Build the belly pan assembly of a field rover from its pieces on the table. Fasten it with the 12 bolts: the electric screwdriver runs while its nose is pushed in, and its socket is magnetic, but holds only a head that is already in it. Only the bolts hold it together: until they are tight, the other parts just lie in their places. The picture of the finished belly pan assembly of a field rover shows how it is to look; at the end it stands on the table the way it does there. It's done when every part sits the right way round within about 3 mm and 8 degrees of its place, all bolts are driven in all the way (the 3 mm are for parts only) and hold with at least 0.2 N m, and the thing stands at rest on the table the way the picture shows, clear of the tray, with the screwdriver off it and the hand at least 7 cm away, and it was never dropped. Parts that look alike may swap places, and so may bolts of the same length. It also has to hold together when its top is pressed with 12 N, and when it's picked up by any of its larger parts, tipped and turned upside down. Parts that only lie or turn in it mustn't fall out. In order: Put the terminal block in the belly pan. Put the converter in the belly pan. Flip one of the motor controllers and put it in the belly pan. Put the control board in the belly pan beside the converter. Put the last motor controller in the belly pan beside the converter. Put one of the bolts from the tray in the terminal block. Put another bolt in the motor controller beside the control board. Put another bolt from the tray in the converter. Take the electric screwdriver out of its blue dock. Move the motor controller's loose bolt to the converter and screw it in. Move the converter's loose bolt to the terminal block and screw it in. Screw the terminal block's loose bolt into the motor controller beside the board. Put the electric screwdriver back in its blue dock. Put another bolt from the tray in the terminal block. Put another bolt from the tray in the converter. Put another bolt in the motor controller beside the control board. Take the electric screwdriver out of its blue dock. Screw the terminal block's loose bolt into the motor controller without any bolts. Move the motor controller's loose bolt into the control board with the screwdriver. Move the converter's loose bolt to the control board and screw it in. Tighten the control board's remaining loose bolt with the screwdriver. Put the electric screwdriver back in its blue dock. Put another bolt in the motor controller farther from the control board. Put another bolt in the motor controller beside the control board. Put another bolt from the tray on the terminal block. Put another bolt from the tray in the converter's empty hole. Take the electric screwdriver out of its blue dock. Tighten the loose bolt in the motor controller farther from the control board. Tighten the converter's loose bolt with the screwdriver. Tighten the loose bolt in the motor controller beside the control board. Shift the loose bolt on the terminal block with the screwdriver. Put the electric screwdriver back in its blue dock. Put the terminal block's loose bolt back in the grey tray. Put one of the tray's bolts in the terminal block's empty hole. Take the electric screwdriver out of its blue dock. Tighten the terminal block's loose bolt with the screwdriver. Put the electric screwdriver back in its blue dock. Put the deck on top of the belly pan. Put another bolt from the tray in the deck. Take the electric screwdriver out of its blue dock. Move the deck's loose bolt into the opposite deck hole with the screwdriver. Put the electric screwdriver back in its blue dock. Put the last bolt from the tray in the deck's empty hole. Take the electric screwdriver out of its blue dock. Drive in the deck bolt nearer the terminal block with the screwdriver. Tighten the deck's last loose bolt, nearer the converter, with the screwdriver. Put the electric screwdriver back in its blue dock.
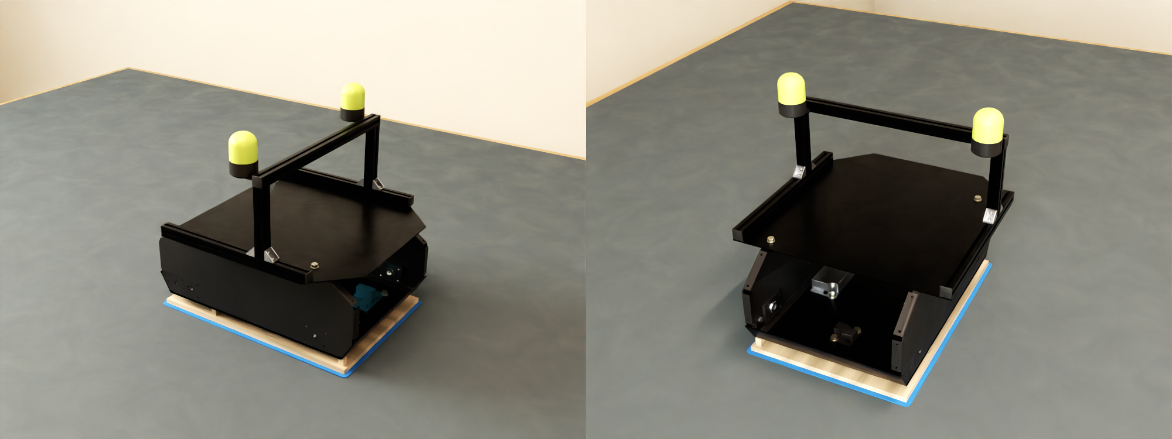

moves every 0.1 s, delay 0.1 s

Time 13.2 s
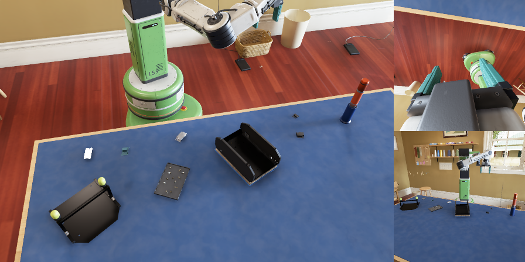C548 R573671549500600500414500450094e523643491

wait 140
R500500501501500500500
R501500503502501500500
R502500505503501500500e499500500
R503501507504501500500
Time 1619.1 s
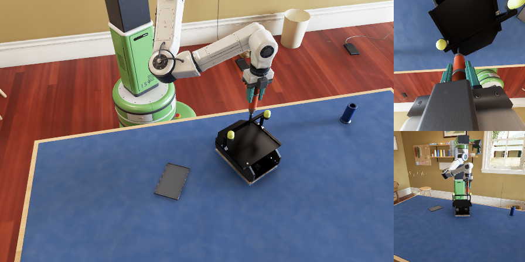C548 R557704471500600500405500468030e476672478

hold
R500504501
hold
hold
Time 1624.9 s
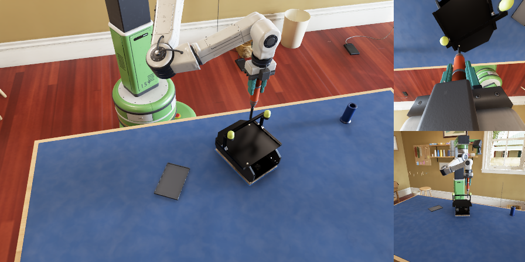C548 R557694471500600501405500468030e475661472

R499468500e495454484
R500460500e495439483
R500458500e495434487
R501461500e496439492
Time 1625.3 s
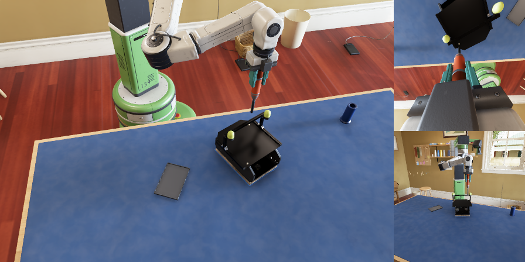C548 R557680471500600500405500468030e473636465

R500469500e496450496
R498478501
R498486501e498485500
hold
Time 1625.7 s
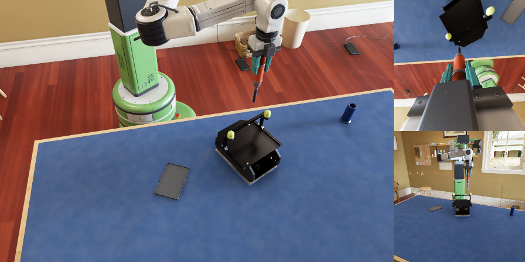C548 R557669471500600501405500468030e472622464

hold
hold
hold
hold
B503502500
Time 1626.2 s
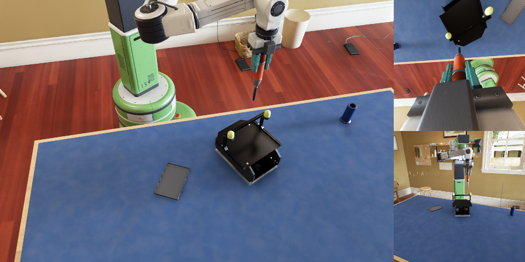C548 R557668471500600501405500468030e472621464

B509506500
B516511500
B523516500
B528520500
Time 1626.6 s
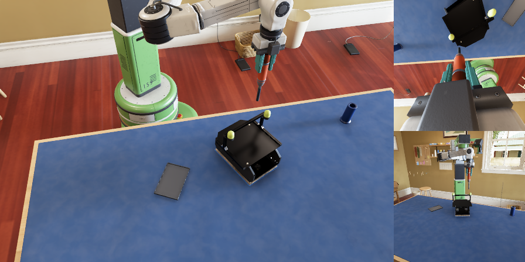C548 R562668470500600501405500468030e477621463

B531522500
B532523500
B531522500
B528520500
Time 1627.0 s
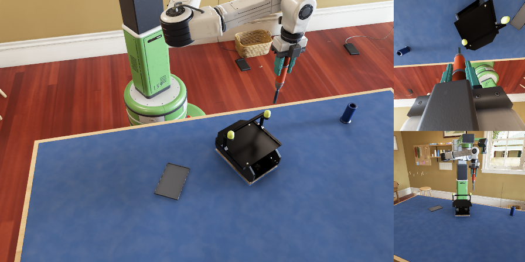C548 R578668466500600501405500468030e493621459

B523516500
B516511500
B509506500
hold
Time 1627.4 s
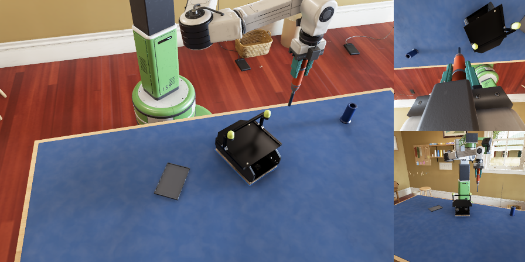C548 R590668463500600501405500468030e505621456

hold
hold
hold
hold
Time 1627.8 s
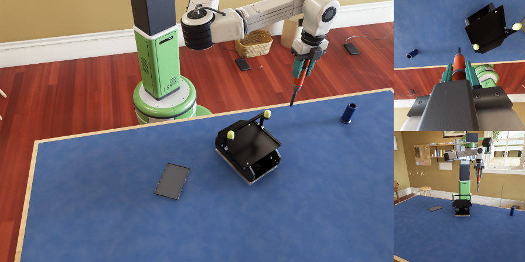C548 R591668463500600501405500468030e506621456

hold
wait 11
R501499501
R511502505500496500500
R524506510500492500500
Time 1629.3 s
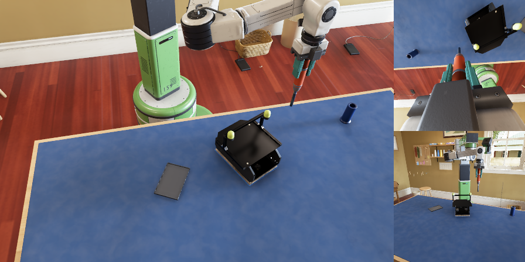C548 R592668464500600501406500466030e507622456

R535510516500489500500
R541512521500486500500
R544512522500485500500e545504501
R544512521500485499500
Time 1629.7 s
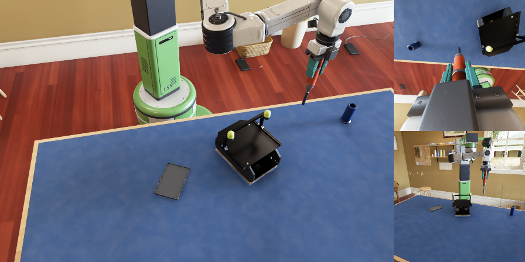C548 R609674472499600501414500448030e525624456

R543511520499486499500
R543512520499486500500
R544510520500485500500
R543510520500485499500e543502512
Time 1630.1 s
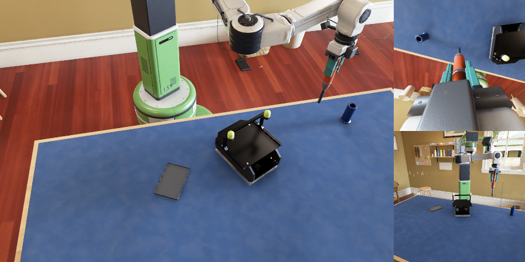C548 R625678479499600500425500433030e540626458

R543510520500485499500
R544510520500485499500
R545510520500486499500
R544512519499486500500e543502524
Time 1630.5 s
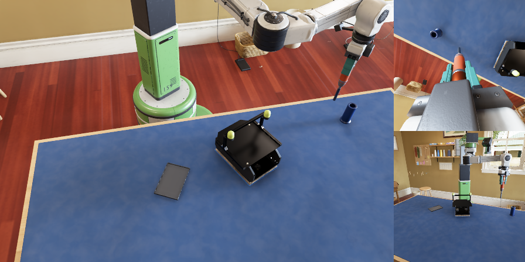C548 R647684489500600501444500417030e563629467

R544512520499485500500
R544512521500485499500
R542515520500486499500e538504531
R538518516500488500500
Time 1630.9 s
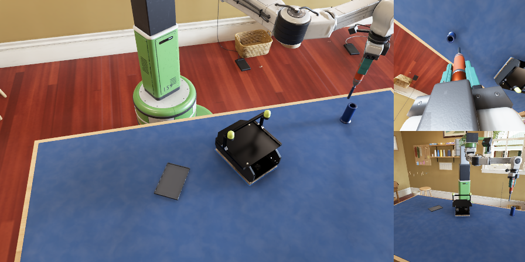C548 R665691498500600500463500407030e581630480

R525521510499492500500
R511522504
R503515500500499499500
hold
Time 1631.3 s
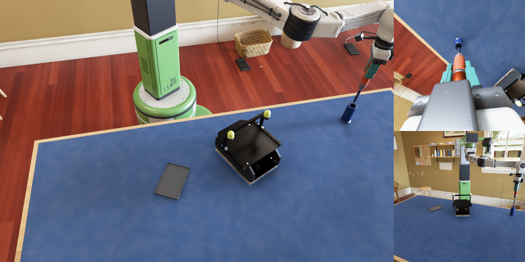C548 R672699501500600500470500404030e588635487

hold
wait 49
R500500500
R500507500
R500516499
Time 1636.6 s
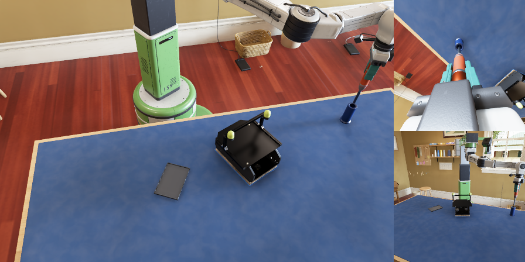C548 R672700501500600500471500404030e587635487

R499523499e501509503
R499525499
R500525500
R500525500
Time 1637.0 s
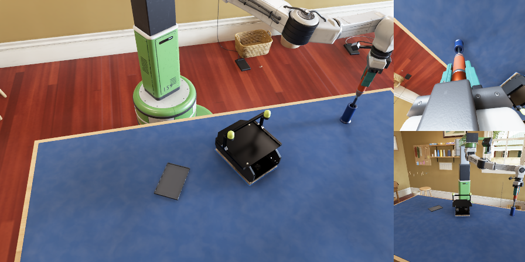C548 R672709500500600500471500404030e588639488

R500521500
R500517501
R500509501
hold
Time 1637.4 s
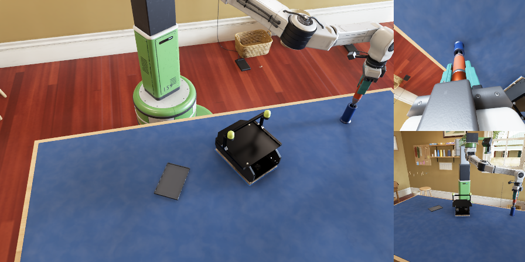C548 R672719501500600500471500404030e588645491

hold
hold
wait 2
R500500500
R500502500
